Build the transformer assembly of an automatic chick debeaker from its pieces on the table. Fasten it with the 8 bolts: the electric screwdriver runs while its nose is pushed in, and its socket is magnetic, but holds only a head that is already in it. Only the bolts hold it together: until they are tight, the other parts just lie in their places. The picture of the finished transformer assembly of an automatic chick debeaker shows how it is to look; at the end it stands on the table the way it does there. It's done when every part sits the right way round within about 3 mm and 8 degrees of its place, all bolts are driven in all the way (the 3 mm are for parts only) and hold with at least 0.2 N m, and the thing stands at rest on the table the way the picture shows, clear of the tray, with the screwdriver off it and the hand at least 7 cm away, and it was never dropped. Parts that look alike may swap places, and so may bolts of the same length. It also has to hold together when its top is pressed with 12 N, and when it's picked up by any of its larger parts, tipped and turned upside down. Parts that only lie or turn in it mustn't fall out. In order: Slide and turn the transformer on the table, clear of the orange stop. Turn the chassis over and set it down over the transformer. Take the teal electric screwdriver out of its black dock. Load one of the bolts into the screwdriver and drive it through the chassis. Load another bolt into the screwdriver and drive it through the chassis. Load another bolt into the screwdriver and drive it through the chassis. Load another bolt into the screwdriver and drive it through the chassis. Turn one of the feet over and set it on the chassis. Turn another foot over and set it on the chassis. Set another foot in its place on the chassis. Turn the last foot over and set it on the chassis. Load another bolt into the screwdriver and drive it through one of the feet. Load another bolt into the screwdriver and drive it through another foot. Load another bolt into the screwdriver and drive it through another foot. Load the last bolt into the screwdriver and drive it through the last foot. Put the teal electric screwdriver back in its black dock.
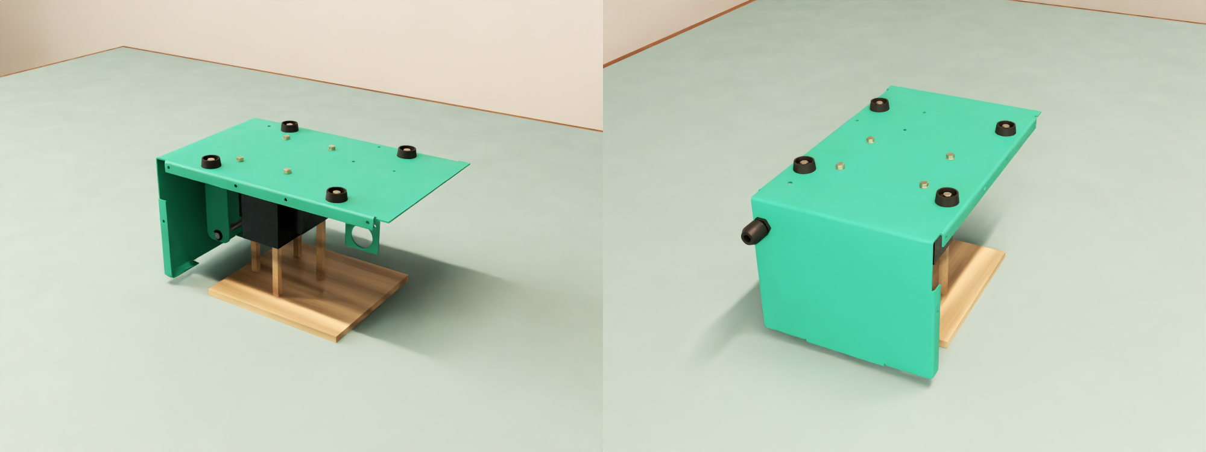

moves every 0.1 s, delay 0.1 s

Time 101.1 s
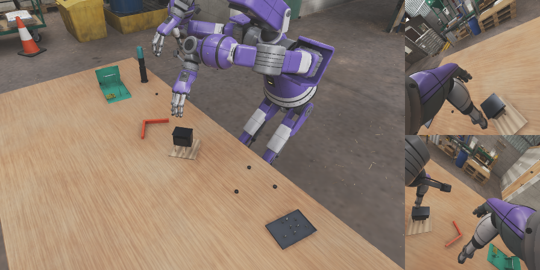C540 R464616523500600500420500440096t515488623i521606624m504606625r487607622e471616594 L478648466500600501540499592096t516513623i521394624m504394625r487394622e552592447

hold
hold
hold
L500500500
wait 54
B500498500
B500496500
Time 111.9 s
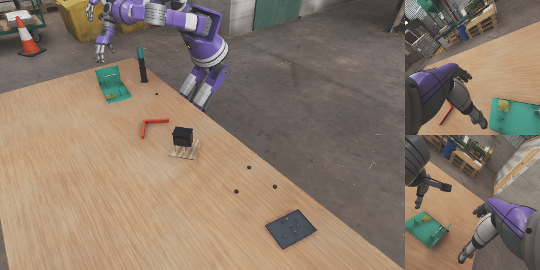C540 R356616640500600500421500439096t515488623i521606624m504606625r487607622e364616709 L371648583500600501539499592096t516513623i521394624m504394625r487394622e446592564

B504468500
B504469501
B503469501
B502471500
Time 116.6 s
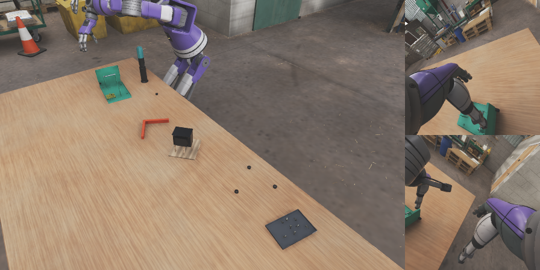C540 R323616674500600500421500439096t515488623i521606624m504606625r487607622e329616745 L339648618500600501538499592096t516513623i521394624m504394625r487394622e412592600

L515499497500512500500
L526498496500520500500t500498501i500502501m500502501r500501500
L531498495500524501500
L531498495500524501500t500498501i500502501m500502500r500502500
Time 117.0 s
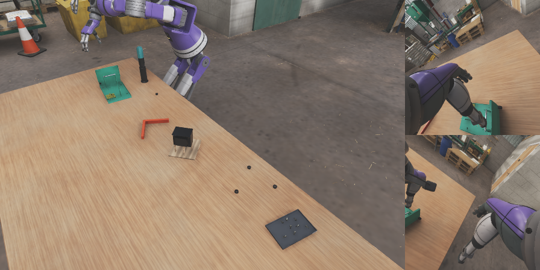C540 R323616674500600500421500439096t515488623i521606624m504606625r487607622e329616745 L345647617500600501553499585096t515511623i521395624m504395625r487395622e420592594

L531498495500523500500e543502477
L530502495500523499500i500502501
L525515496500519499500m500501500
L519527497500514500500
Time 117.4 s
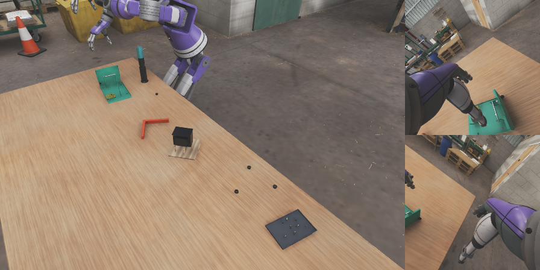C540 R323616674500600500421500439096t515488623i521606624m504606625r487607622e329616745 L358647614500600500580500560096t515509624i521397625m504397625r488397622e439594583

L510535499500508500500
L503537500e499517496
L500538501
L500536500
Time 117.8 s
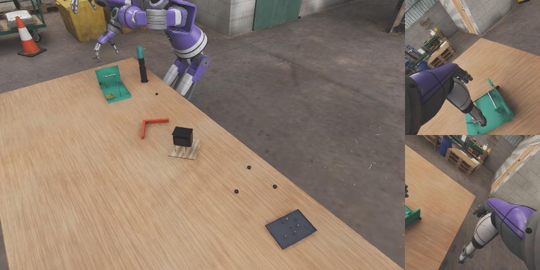C540 R323616674500600500421500439096t515488623i521606624m504606625r487607622e329616745 L363661613500600499588501548096t515509624i521398625m504398625r488397622e444602578

L500532500
L500525500e495512499
L499513500
hold
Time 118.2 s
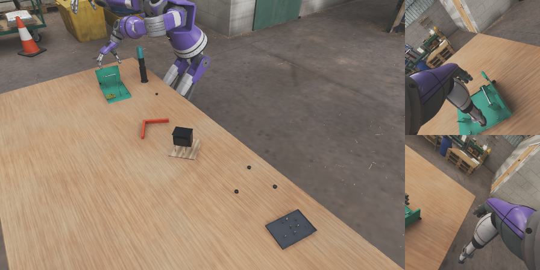C540 R323616674500600500421500439096t515488623i521606624m504606625r487607622e329616745 L363675613500600500587500549096t515509624i521398625m504398625r488397622e442609578

hold
hold
hold
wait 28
L496507500
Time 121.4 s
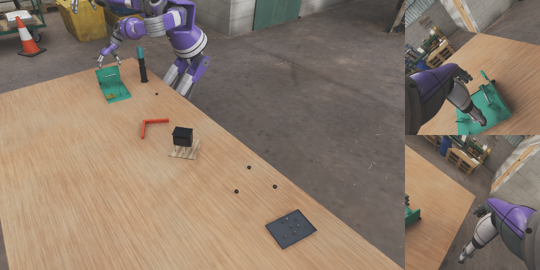C540 R323616674500600500421500439096t515488623i521606624m504606625r487607622e329616745 L363676613500600500587500549096t515509624i521398625m504398625r488397622e442610578

L489517501
L486524501
L487526501
L492527501e488513503
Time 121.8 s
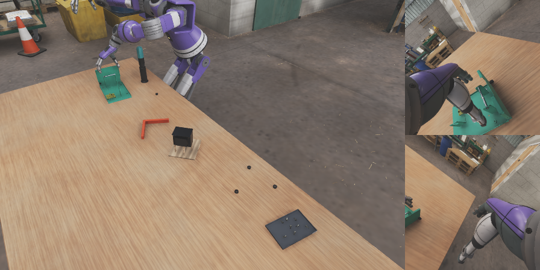C540 R323616674500600500421500439096t515488623i521606624m504606625r487607622e329616745 L359682614500600500587500549096t515509624i521398625m504398625r488397622e438614579

Re500501499 L497527501
L499523501e496514502
L499519500
L501515501
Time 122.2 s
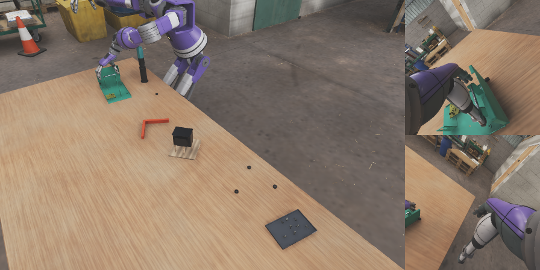C540 R323615674500600499421499439096t515488623i521606624m504606625r487607622e329616745 L357693614500600500587501549096t515509624i521398625m504398625r488397622e434619580

L500504500
hold
hold
hold
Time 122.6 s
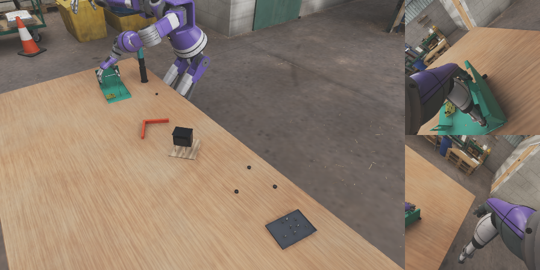C540 R323616674500600500421500439096t515488623i521606624m504606625r487607622e329616745 L357697614500600500587500549096t515509624i521398625m504398625r488397622e433622580

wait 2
Lt500498500i500501500m500501500
Lt500494500i500505500m500505500r500504500
hold
Lt500495500i500504500m500505500
Lt500495500i500504500m500505500r500504500
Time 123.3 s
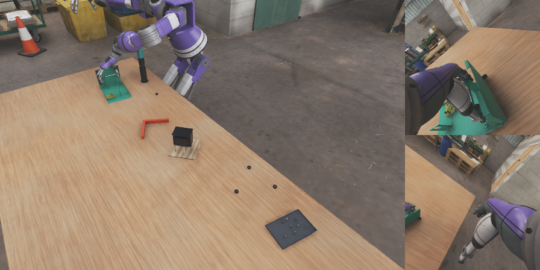C540 R323616674500600500421500439096t515488623i521606624m504606625r487607622e329616745 L357697614500600500587500549086t515503624i521403626m504402625r488400622e433622580

Lt500494500i500504500m500505500
Lt500494500i500504500m500505500r500504500
Lt500494500i500504500m500505500r500504500
Lt500494500i500504500m500505500
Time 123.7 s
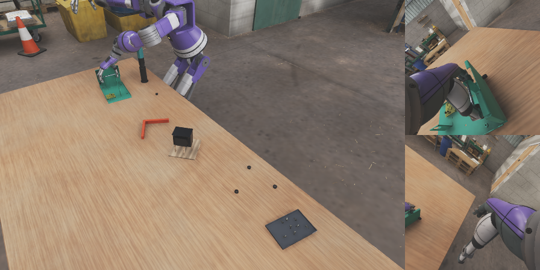C540 R323616674500600500421500439096t515488623i521606624m504606625r487607622e329616745 L357697614500600500587500549074t515497624i521408626m504408625r488404622e433622580

Lt500495500i500504500m500505500r500504500
Lt500500501i500504500m500505500r500504500
Li500504500m500501500r500504500
Li500499500r500504500
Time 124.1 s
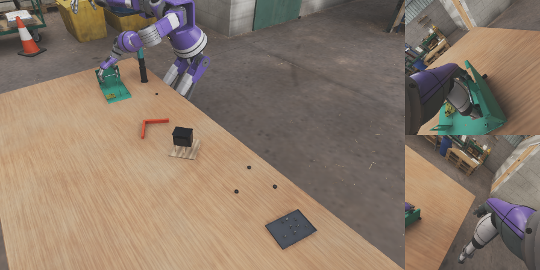C540 R323616674500600500421500439096t515488623i521606624m504606625r487607622e329616745 L357697614500600500587501549068t515495625i521412626m504413625r488409622e433622580

Lt500489500i500502500m500502500r500507500
Lt501478498i500508500m500505499
Lt502468495i500516499m500509499
Li500516499
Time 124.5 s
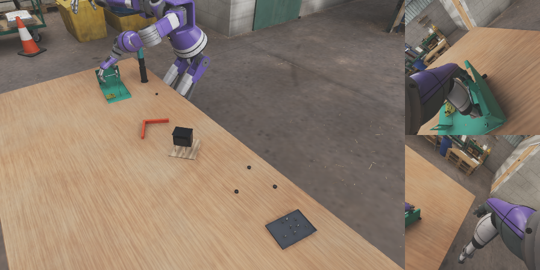C540 R323616674500600500421500439096t515488623i521606624m504606625r487607622e329616745 L357697614500600500587500549064t515492625i521413626m504413625r488416622e433622580

Lt502471495i500517499m500511499r500503500
Lt502472495i500518498m500511499r500505500
hold
Lt501471494
hold
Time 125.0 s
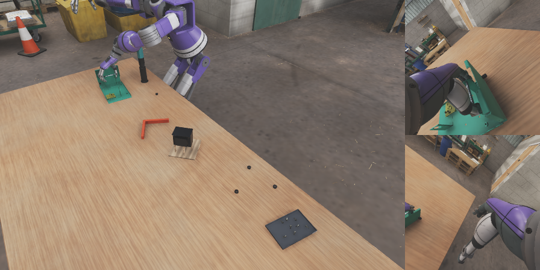C540 R323616674500600500421500439096t515488623i521606624m504606625r487607622e329616745 L357697614500600500587500549057t516488625i521416625m504416625r488421622e433622580

Li499516498
hold
hold
Lt502471494
hold
hold
hold
hold
hold
hold
hold
hold
hold
hold
hold
hold
hold
hold
hold
hold
hold
Lt501471494
hold
hold
hold
hold
Lm500510498
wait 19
L499496500
L499489500
L500479500501499500500
L501469500503498500500i500517498e505481498
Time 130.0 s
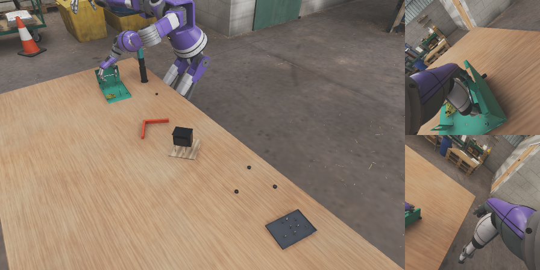C540 R323616674500600500421500439096t515488623i521606624m504606625r487607622e329616745 L357695614500600500587500549057t515488624i521416625m504415625r488421622e434621580

Re500499501 L500469499506496499500m500511498
L498476498510492499500
L497481496512489498500
L497483496513489498500
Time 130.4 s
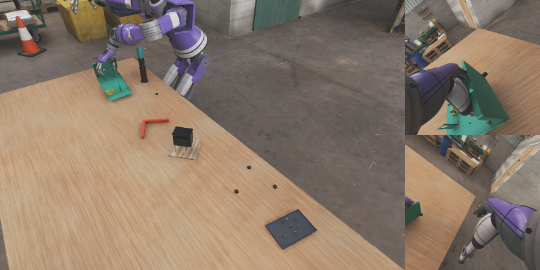C540 R323616674500600500421500439096t515488623i521606624m504606625r487607622e329616745 L357684614500600509584495555057t515488624i521415625m504415625r488421622e437615579

L495480495513489498500
L495480495513489498500
L495481494513489498500
L495483494513489498500t503472495
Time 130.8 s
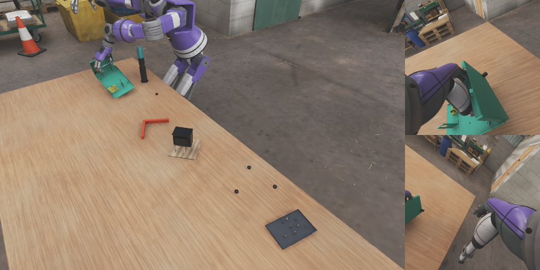C540 R323616674500600500421500439096t515488623i521606624m504606625r487607622e329616745 L355677613500596530573480565057t514488624i521415625m504415625r488421622e439613578

L494485493513489498500
L492487494513489498500
L492488494513489498500
L492489494514488498500t504472495
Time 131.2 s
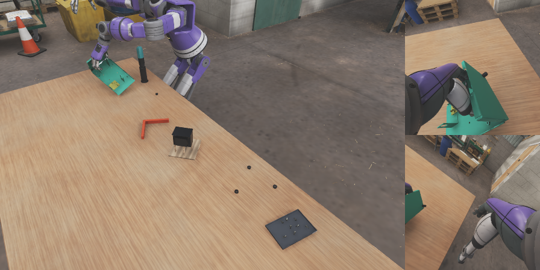C540 R323616674500600500421500439096t515488623i521606624m504606625r487607622e329616745 L352670611496588548561464571058t514487624i521415625m504415625r488421622e440613578

L492490493514489498500
L492492493514489498500e500501500
L493494493513489498500t505472495
L492496493513489498500
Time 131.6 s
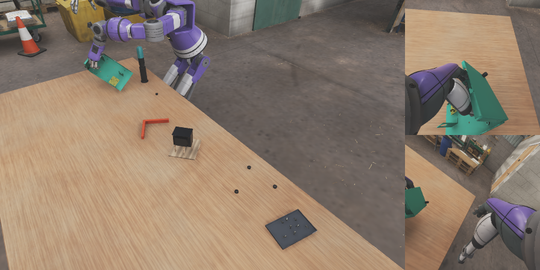C540 R323616674500600500421500439096t515488623i521606624m504606625r487607622e329616745 L348666609489576564547447570058t513487624i521415625m504414625r488421622e440615578

L492497493514489499500
L492499493514488499500
L492501494514488498500m500513498
L491503494514489498500
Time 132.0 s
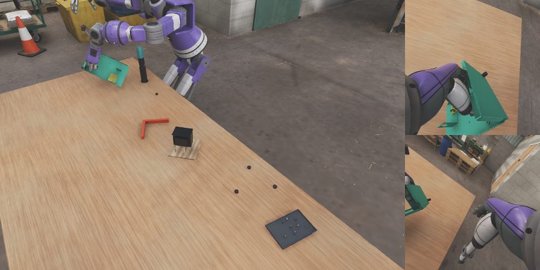C540 R323616674500600500421500439096t515488623i521606624m504606625r487607622e329616745 L344665606478562576534432565058t514487624i521415625m504414625r488421622e439618578

L492505494514489498500t506473495i499519499
L493507494514489498500
L493508495514489498500
L493510495515488498500i499519498
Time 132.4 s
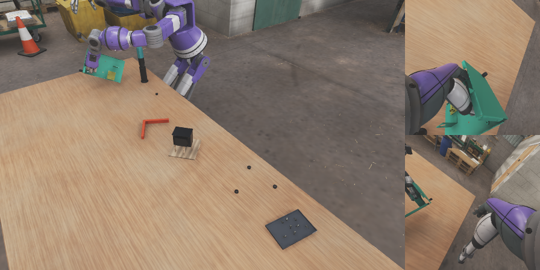C540 R323616674500600500421500439096t515488623i521606624m504606625r487607622e329616745 L340667604466546582522419554058t514487624i521414625m504414625r488421622e438623578

L494510496515488498500
L495512496514489499500
L496514496514489498500e501512501
L496516497515489498500
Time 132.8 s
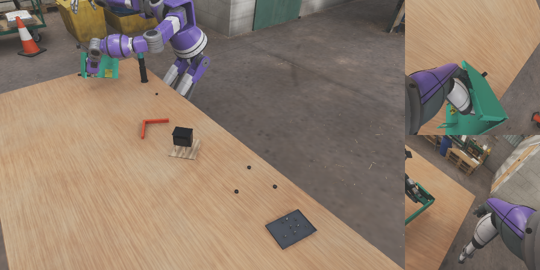C540 R323616674500600500421500439096t515488623i521606624m504606625r487607622e329616745 L337672602453529583512409539058t515487625i520414625m504414625r488421622e438629579

L496516498515489498500
L497517498514489498500
L498516499514489499500
L499514500514489499500
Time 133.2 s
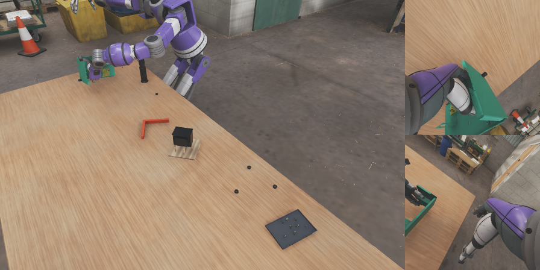C540 R323616674500600500421500439096t515488623i521606624m504606625r487607622e329616745 L334679601440514579503402520058t515487625i520414625m504414625r488421622e438636580

L500515500513490498500
L500520500510492499500
L500524501507495499500
L500521501
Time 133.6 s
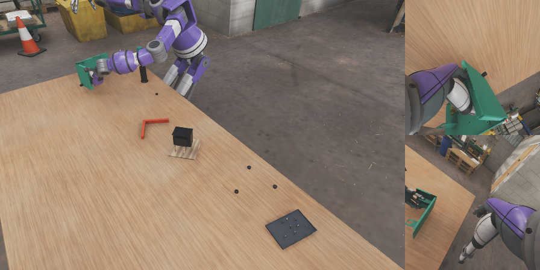C540 R323616674500600500421500439096t515488623i521606624m504606625r487607622e329616745 L333686600429502570500400503058t515486625i520414625m504414625r488421622e440643581

L500514500
L501507500
L500501501501500501500
L500498501
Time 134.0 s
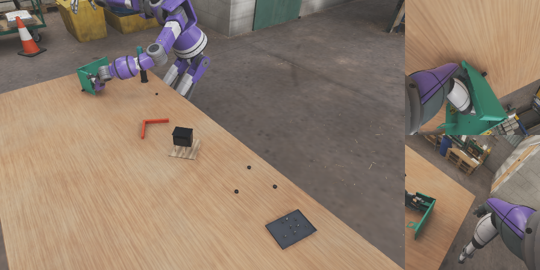C540 R323616674500600500421500439096t515488623i521606624m504606625r487607622e329616745 L333693600428501569499400500058t515486625i520414625m504414625r488421622e439647583

hold
hold
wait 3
L500501500
L500503500t504473494
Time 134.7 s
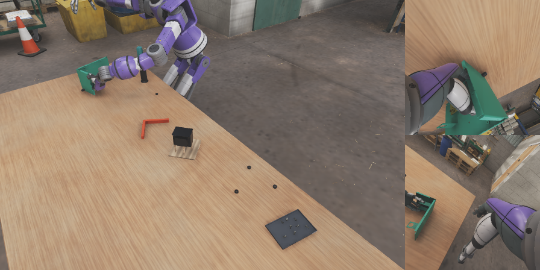C540 R323616674500600500421500439096t515488623i521606624m504606625r487607622e329616745 L333693601428500569500400500058t515486625i520414625m504414625r488421622e440648583

L501504501
L501504501
L500506501t503473494i500519498
L500498500
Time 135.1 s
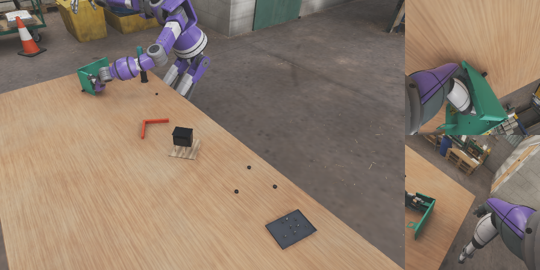C540 R323616674500600500421500439096t515488623i521606624m504606625r487607622e329616745 L333694600428500569500400500058t516488624i520415625m504415625r488421622e439649583

Li500516499m500510498
Lt503470495
Lt503471495
L500499501t503472495i499519498m500512498
